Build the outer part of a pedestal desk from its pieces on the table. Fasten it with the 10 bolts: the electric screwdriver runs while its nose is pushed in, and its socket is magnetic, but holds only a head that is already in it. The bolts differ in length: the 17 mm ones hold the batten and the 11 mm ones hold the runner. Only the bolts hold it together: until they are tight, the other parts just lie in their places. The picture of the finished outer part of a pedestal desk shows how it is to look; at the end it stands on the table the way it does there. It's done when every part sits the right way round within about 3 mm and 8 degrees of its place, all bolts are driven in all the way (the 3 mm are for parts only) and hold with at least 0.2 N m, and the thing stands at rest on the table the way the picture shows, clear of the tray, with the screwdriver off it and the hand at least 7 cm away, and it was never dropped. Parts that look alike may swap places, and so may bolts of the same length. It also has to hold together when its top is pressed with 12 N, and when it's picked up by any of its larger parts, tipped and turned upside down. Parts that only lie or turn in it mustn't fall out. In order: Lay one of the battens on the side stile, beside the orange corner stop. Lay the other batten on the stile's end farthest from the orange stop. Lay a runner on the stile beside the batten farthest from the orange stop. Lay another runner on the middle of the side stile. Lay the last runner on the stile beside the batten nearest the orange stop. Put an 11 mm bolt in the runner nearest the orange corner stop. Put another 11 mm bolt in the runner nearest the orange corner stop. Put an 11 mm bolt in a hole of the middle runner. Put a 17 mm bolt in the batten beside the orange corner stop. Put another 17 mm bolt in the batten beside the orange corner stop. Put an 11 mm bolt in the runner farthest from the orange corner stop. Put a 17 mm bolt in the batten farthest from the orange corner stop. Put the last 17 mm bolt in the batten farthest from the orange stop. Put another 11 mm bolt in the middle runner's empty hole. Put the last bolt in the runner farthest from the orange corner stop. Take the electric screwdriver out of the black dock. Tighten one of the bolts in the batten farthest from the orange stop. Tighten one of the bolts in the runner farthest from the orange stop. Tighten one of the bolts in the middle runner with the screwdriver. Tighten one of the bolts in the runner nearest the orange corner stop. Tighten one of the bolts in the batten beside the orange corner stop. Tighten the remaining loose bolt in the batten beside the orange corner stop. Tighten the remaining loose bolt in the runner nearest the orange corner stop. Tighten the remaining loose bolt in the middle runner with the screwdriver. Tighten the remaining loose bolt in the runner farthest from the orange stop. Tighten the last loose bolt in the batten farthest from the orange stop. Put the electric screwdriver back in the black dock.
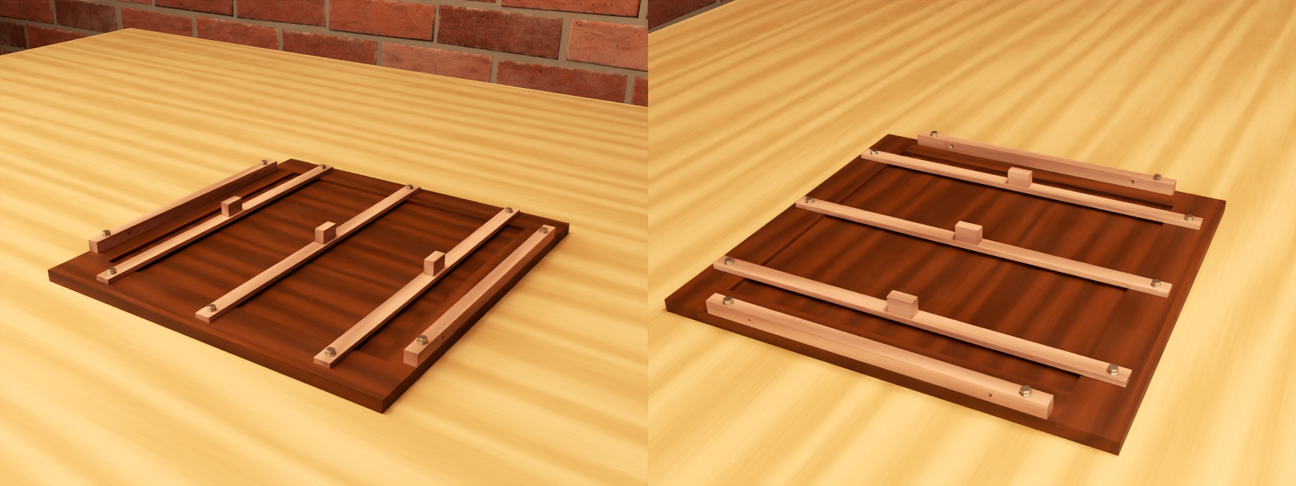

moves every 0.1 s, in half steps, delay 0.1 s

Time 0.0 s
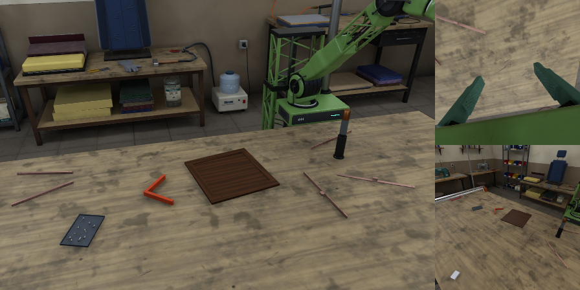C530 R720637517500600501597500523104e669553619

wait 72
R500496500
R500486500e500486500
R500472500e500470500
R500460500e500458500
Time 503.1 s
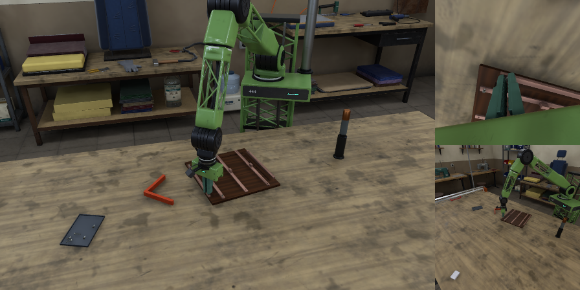C530 R486716526499600498418500557006e507549575

hold
R500504500500506500500
R500504500500514500500
R500504500502528499500
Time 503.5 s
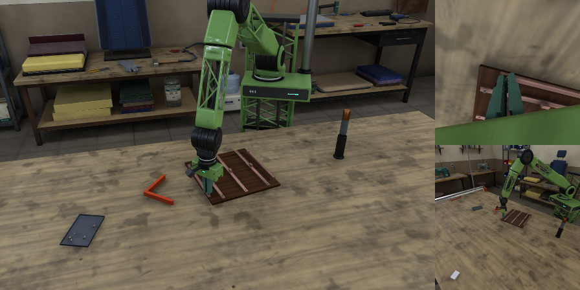C530 R486716526499600498420500559006e507549575

R500506500502546499500
R500506500500562500500
R500506500500572500500
R500506500500574500500
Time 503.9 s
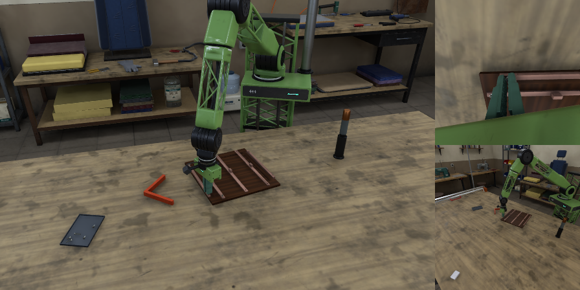C530 R486716526499600499446500584006e507550575

R500506500500576500500
R500506500500576500500
R500506500502576499500
R500506500502576499500
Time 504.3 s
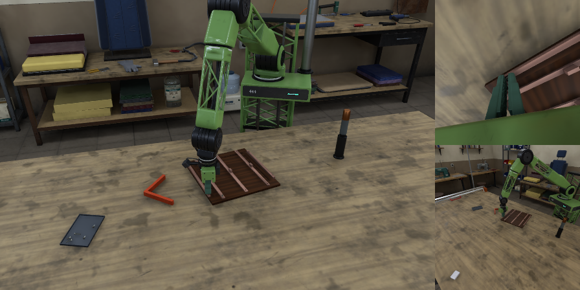C530 R486716526499600500498500600006e507550575

R500506500500576500500
R500506500500576500500
R500506500500576500500
R500506500499578498500
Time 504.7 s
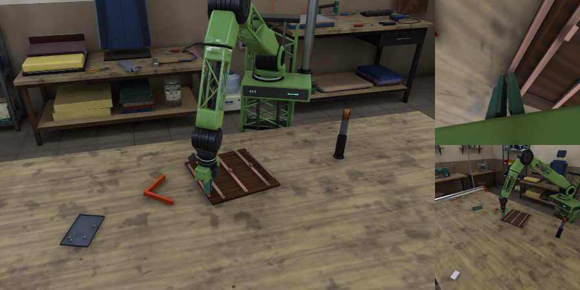C530 R486716526499600501551500586006e507550575

R500506500500578500500
R501506502502576499500
R501506502499576498500
R500506500499576498500
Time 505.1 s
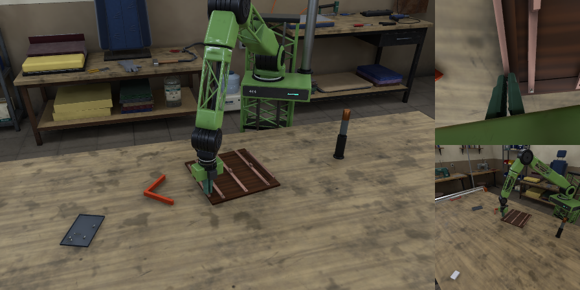C530 R486716526499600502589500546006e507550575

R500506500500576500500
R500506500502576499500
R501506502499576498500
R501506502500578500500
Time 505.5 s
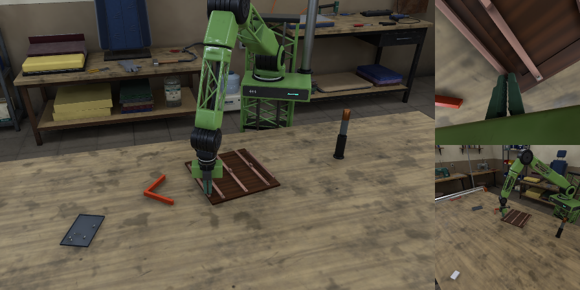C530 R486716526501600502600499492006e506550575

R500506500500578500500
R500506500500576500500
R500506500500576500500
R501506502500576500500
